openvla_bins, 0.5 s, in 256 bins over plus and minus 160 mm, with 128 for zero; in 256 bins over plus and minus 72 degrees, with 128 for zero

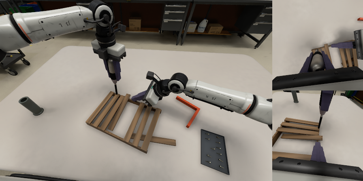R -9 44 593, -62 27 73, 41 -68 61, 0. L -105 -70 536, 1 64 77, 87 38 -33, 36. Base. Head 6 48. Camera 510, 0 -67 -74

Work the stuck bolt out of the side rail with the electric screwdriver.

128 128 128 128 128 128 0 128 128 128 128 128 128 1 128 128 128 128 128
